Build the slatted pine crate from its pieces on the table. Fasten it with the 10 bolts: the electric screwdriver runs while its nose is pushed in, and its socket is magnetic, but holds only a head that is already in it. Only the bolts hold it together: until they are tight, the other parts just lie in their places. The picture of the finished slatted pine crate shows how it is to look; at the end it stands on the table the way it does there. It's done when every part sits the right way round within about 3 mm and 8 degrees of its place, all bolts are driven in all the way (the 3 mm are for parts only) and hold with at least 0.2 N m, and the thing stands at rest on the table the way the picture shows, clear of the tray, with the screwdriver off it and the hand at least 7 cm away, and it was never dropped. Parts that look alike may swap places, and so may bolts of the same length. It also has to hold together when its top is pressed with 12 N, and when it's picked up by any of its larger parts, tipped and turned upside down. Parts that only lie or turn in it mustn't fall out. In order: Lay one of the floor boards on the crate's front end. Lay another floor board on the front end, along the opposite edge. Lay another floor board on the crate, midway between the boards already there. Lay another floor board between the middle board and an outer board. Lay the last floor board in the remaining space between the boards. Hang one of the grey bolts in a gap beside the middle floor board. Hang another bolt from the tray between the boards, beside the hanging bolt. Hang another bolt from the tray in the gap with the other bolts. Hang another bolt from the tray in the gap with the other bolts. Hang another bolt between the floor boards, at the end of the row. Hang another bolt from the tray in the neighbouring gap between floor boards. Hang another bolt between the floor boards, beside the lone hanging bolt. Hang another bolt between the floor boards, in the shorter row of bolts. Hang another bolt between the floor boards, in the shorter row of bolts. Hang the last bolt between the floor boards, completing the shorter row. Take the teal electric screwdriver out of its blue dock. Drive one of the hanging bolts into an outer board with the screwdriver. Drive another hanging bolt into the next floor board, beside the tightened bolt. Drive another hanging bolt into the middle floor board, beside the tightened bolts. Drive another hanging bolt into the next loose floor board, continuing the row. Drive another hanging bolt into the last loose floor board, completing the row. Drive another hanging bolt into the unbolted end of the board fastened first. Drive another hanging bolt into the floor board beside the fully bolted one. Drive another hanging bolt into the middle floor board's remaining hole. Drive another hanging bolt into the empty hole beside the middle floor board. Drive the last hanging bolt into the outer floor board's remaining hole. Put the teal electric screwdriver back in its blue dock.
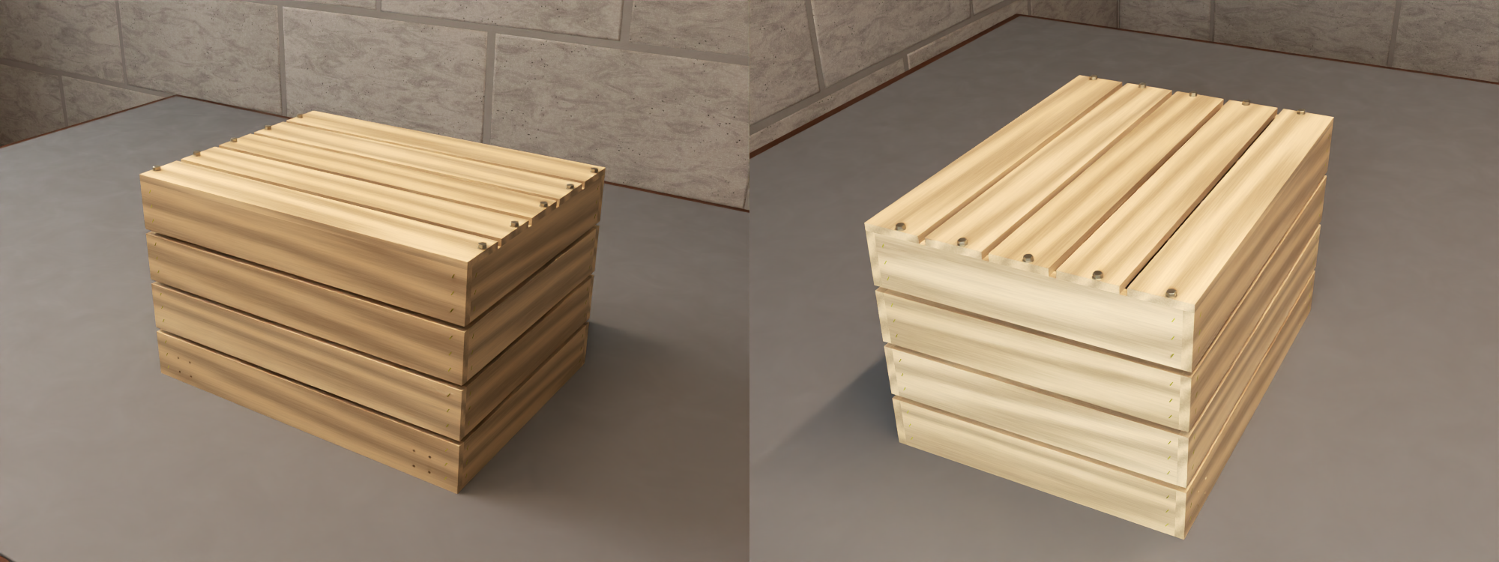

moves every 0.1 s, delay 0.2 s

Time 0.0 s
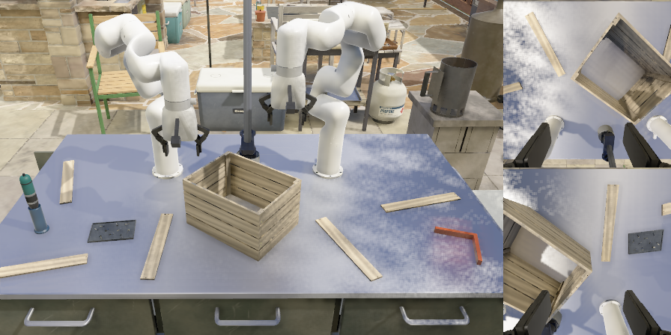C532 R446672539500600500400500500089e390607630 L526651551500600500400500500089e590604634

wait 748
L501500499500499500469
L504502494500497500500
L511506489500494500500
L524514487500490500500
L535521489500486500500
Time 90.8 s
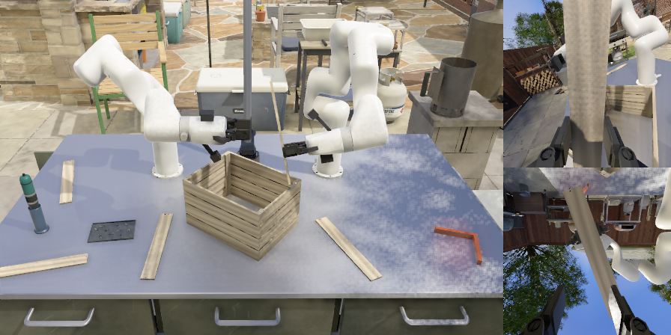C532 R495646532600500500500500600058e374617612 L523663532402518501507530595042e584604626

L480503504512498508500
L493505502
hold
L500500499500500500500
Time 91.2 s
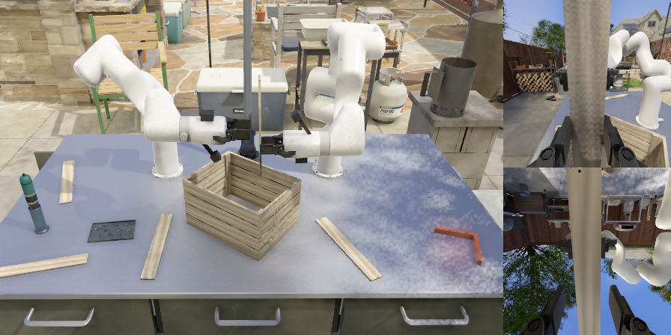C532 R495646532600500500500500600058e374617612 L507660532400502500500501600042e581604622

hold
hold
hold
hold
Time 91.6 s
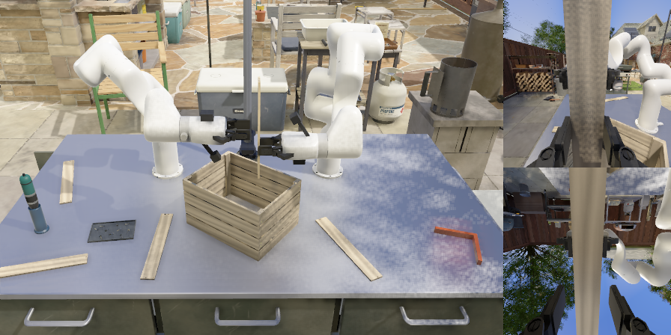C532 R495646532600500500500500600058e374617612 L507661532400501500500500600042e580604622

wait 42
R504500500
R510501501
R514501502
R514501501500500499500
R510500500
R505500499
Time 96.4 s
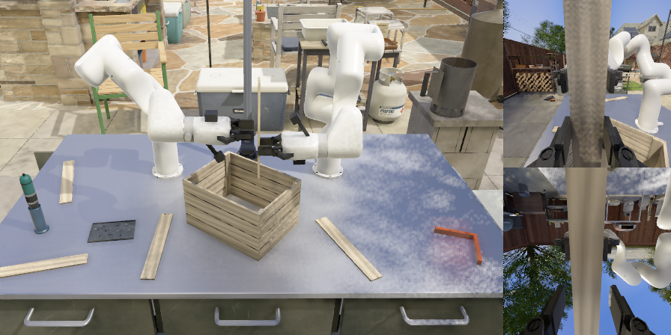C532 R499647532600500500500500600058e376616610 L507661532400501500500500600042e580604622

hold
hold
R500501500500500500475
hold
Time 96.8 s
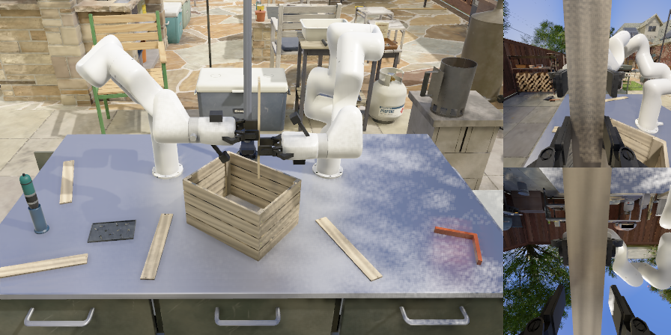C532 R502647532600499500500500600058e377616608 L507661532400501500500500600042e580604622

R500500500
hold
hold
hold
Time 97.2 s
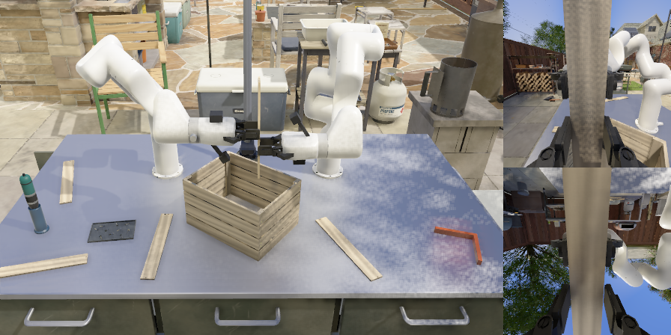C532 R502647532600499500500500600042e377616608 L507661532400501500500500600042e580604622

hold
hold
hold
hold
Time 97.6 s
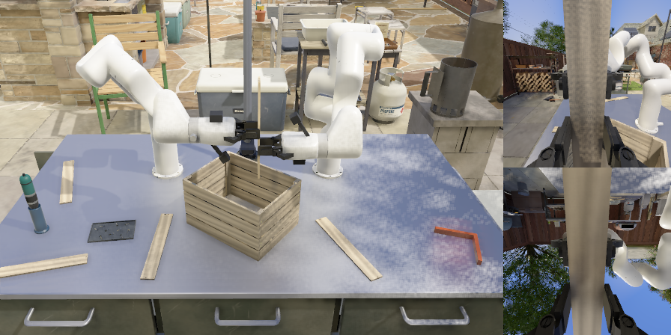C532 R502647532600499500500500600041e377616608 L507661532400500500500500600042e580604622

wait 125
L500500500500500500516
hold
hold
hold
hold
hold
hold
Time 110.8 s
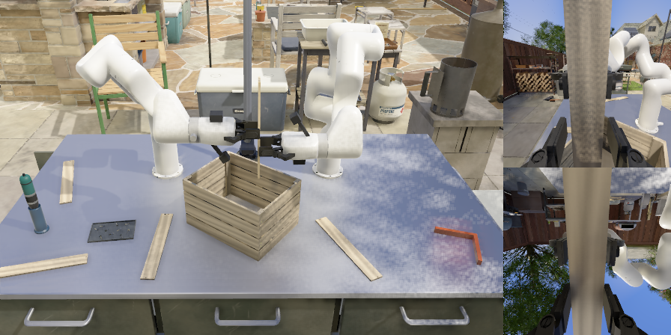C532 R502647532600499500500500600041e377616608 L507661532400500500500500600058e580604622

R497500500 L502499500
R492499500e493503503 L505499500
R484497499502500506500 L511499499
R478494497506500515500 L516500500
R473492495509501522500 L525506498496500495500
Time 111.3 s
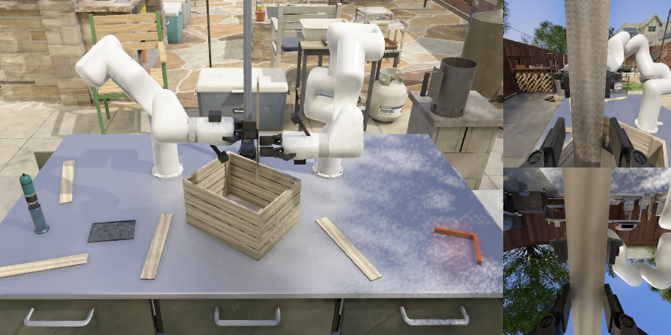C532 R500647532600499500500500600041e376616609 L508660532400500500500500600058e581604622

R469493491510502526500 L534516495490501486500
R471505490511503528500 L538527492485502479500
R478521491511504529500 L536535490484504476500
R485533493510505529500 L534539490484505475500
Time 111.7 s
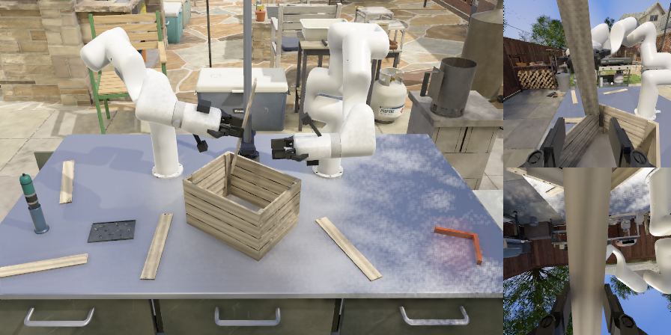C532 R489644530596528499504489599041e381611622 L518664531400510500500507600058e582604623

R489537495509506529500 L534538489484507475500
R491539496509507529500 L535539490485508475500
R493540497508509529500 L535540491485510475500
R494540498506510529500 L535540490486511474500
